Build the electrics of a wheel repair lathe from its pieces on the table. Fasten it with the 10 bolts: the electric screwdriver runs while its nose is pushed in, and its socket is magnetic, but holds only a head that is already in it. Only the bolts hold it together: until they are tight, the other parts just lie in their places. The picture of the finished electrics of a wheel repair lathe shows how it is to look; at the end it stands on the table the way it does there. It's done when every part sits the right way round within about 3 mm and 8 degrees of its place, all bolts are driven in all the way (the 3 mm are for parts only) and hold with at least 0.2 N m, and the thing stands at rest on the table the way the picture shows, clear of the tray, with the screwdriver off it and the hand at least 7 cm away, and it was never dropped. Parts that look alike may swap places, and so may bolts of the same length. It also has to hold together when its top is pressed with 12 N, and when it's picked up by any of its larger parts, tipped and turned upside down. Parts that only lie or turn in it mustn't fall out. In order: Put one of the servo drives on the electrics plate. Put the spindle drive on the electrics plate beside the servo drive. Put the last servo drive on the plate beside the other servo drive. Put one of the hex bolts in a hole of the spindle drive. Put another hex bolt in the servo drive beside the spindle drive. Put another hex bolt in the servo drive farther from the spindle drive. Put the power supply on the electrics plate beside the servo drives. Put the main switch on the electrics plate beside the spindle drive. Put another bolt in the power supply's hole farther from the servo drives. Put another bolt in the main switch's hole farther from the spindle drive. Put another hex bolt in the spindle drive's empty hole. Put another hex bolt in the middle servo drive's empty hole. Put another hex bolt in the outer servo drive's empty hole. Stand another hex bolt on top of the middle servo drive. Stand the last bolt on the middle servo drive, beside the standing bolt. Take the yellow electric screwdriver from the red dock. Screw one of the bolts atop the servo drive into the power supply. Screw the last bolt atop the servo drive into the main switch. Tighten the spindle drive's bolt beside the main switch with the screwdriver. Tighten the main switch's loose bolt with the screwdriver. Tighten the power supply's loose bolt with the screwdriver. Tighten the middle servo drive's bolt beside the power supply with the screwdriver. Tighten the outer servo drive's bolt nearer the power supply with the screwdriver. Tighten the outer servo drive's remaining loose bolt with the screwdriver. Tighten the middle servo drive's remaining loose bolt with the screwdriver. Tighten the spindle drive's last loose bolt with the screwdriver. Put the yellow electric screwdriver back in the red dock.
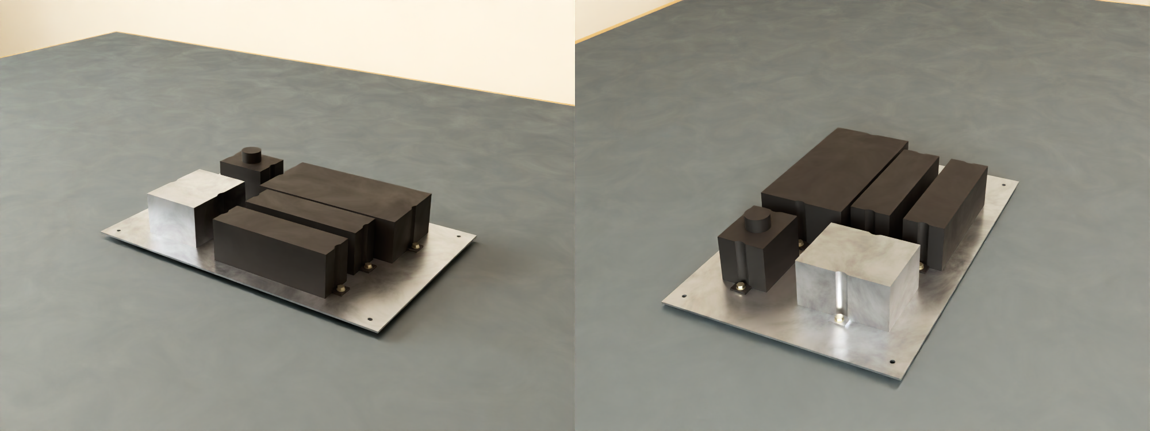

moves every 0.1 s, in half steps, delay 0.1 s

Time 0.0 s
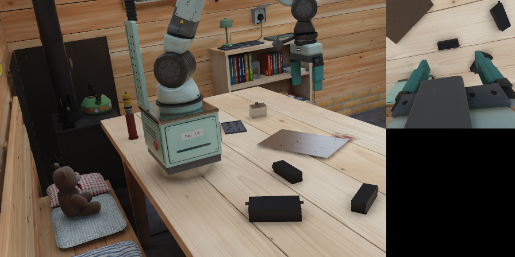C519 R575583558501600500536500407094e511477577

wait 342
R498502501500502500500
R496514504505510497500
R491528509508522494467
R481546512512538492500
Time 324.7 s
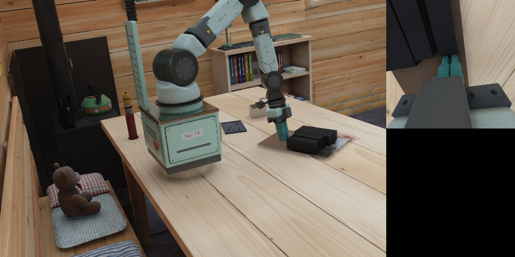C519 R568649618513598487433500426006e540512630

R502508499
R502508499502500499500
R502508499
R501510497
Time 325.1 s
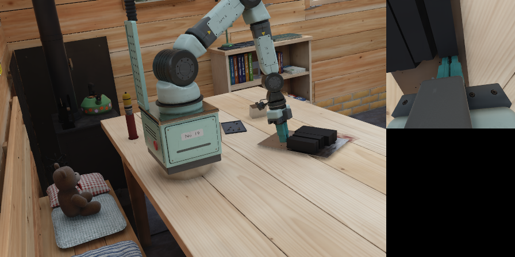C519 R569650617513598488433500426006e541513630

R502510499
R502510499
R500510500
R499508498
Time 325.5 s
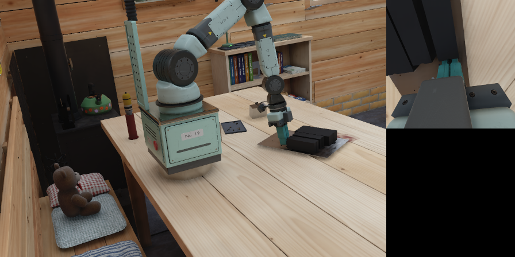C519 R569652617513598488433500426006e543515629

R500500500
hold
hold
hold
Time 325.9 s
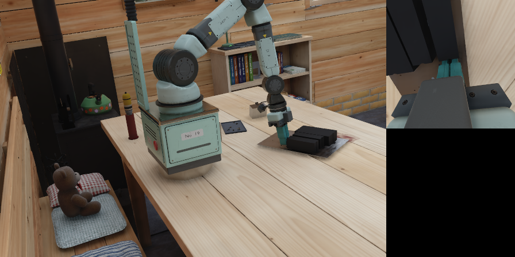C519 R569652617513598488433500426006e543515629

hold
hold
hold
hold
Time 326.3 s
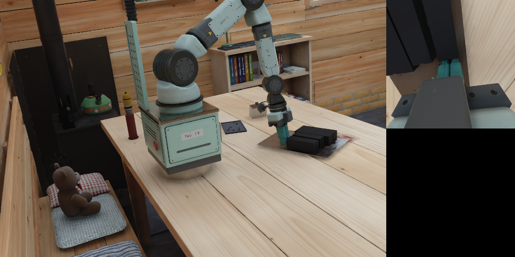C519 R569652617513598488433500426006e543515629

hold
hold
hold
hold
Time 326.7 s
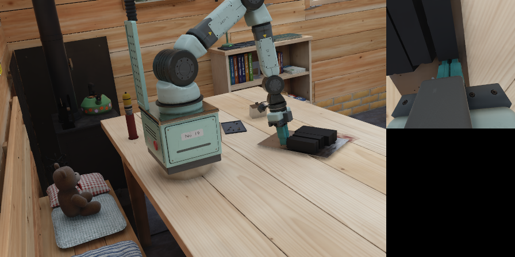C519 R569652617513598488433500426006e543515629

hold
hold
hold
R501500497
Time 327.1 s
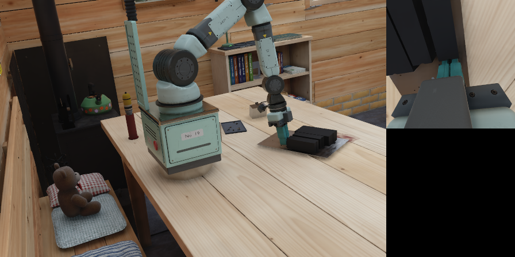C519 R569652617513598488433500426006e543515629

R502502495
R503502496
R502502499
R503502501
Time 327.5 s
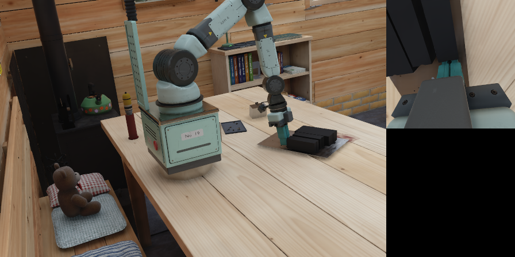C519 R569652617513598488433500426006e543515629

R501502502
hold
R499502503
hold
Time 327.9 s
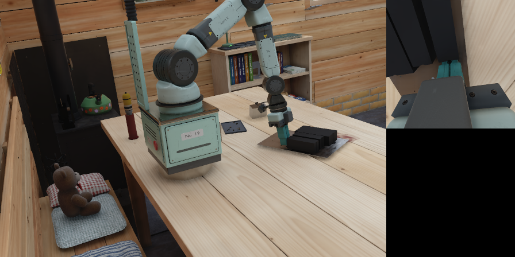C519 R569653617513598488433500426006e543515629

R498502501
R497502499
hold
R497502499
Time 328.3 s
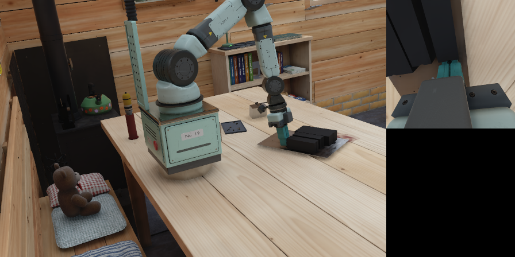C519 R569653617514598488433500426006e543516629

R499502498
R498502496
R501502497
R501502497
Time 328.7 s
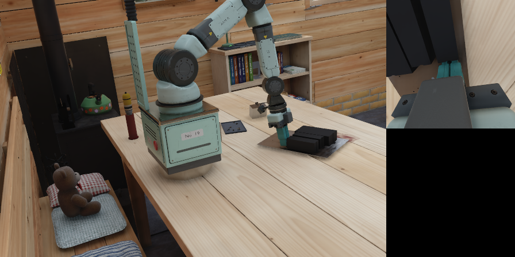C519 R569653617514598489433501426006e544516629

R501502497
R502502499
R500502500
R500502500
hold
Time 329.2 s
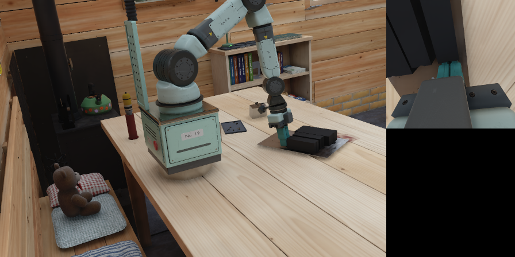C519 R569653617513598488433500426006e544516629

hold
hold
hold
hold
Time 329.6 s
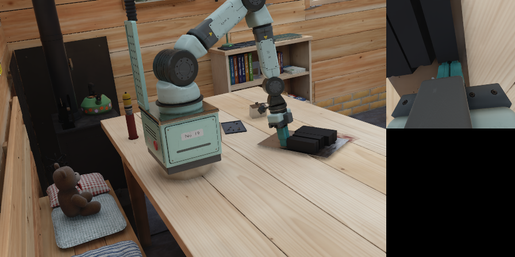C519 R569654617513598488433500426006e544516629

hold
hold
hold
hold
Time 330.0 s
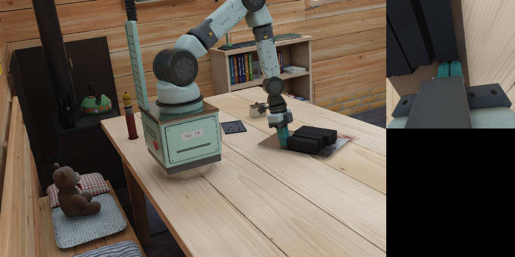C519 R569654617513598488433500426006e544516629

hold
hold
hold
hold
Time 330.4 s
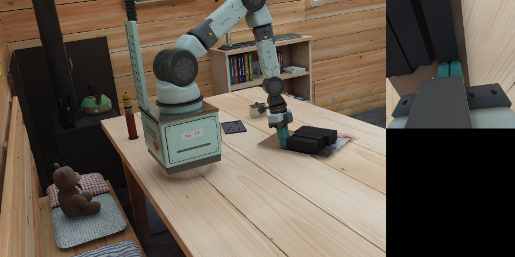C519 R569654617513598488433500426006e544516629

R498500501
R496500502
R496502502
R498500501
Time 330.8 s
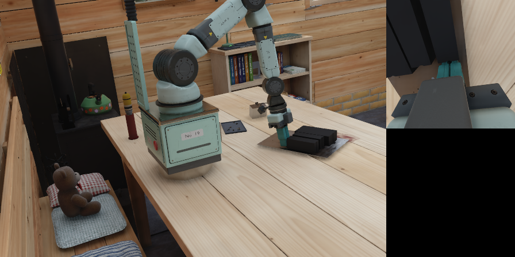C519 R569654617514598488433501426006e544516629

hold
hold
hold
hold
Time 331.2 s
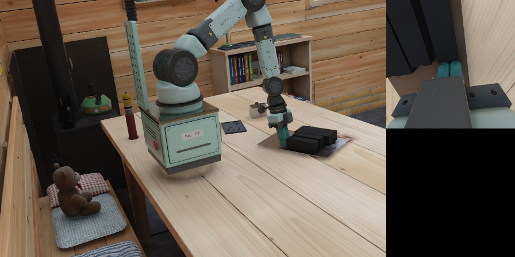C519 R569654617514598488433500426006e544516629

hold
hold
hold
hold
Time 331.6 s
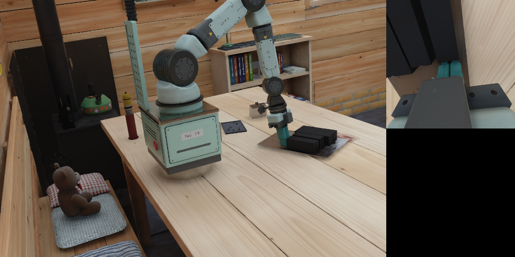C519 R569654617514598488433500426006e544516629

hold
hold
hold
hold
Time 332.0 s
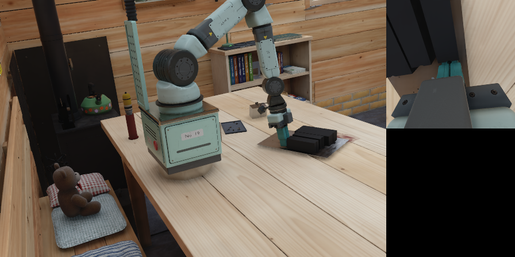C519 R569654617514598488433500426006e544516629

hold
hold
R496500502501500502514
R496500502501500502505
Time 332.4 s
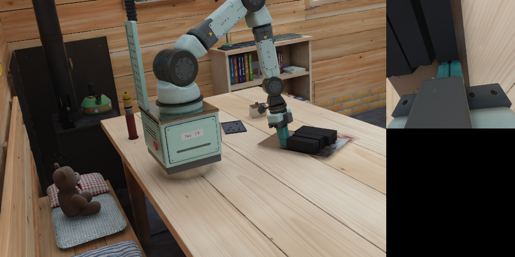C519 R569654617514598488433500426006e544516629

hold
hold
hold
hold
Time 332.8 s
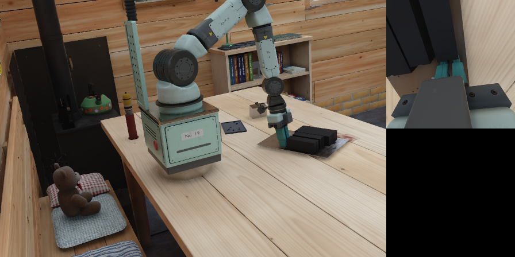C519 R568654617513598488433500426011e544516629

R501496502
R501490502
R497482504500500500511
R495472503
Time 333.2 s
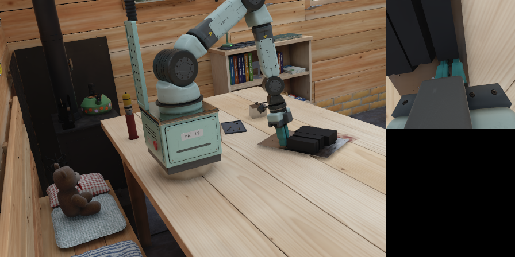C519 R569653617513598488433500426011e543515629

R494466505
R493464508
R494472505
R499486503
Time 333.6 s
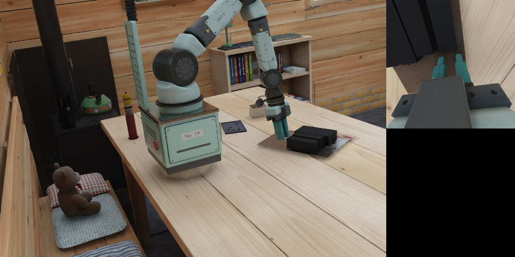C519 R567646619513598489433500426022e538509630

R500498500
hold
hold
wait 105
R498488505
